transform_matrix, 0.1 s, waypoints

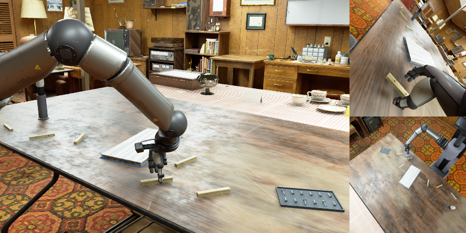R 420 -395 27, 1 0 -100, 55 84 1, 50, tips 12 8 104, 20 70 105, 5 71 105, -9 34 55. Base. Camera -221 -957 438, 76 59 -27, 62 -79 1
matrix: -0.837 0.547 0.006 0.420 0.547 0.837 0.003 -0.395 -0.004 0.006 -1.000 0.027; gripper: 0.050; thumb: 0.012 0.008 0.104; index: 0.020 0.070 0.105; middle: 0.005 0.071 0.105; ring: -0.009 0.034 0.055
base: 0.000 0.000 0.000

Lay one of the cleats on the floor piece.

matrix: -0.837 0.547 0.006 0.419 0.547 0.837 0.001 -0.395 -0.005 0.004 -1.000 0.027; gripper: 0.042; thumb: 0.012 0.013 0.104; index: 0.020 0.065 0.105; middle: 0.005 0.064 0.105
